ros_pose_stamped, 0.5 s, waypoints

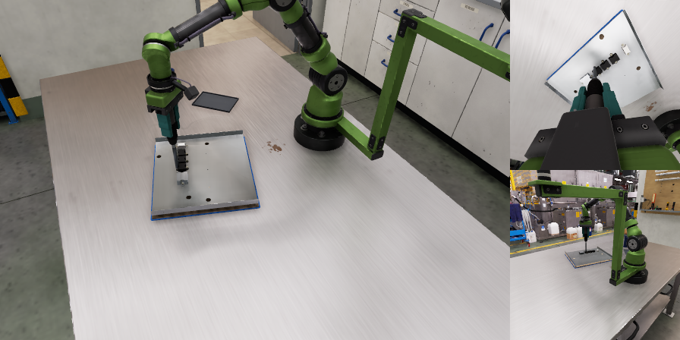R 475 -24 164, 0 1 -100, -71 -70 -1, 30. Camera 634 802 752, -33 -66 -67, -90 44 0
pose: {position: {x: 0.4747, y: -0.0239, z: 0.1636}, orientation: {x: -0.923, y: 0.385, z: -0.001, w: 0.003}}
gripper: {position: 0.0296}

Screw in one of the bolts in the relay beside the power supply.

pose: {position: {x: 0.4760, y: -0.0238, z: 0.1625}, orientation: {x: -0.923, y: 0.385, z: 0.001, w: 0.000}}
gripper: {position: 0.0000}
